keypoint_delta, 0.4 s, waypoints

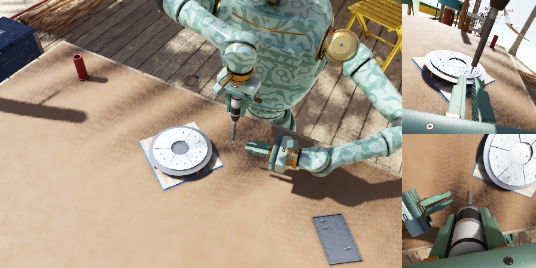R 101 719 734, 0 100 0, -87 1 50, 33. L 153 858 709, -93 11 36, 35 -9 93, 10. Base. Camera 976, 0 75 66, 100 0 0

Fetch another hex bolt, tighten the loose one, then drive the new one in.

R389523561492500505509500495 L519489478503525496511552492 B500500500
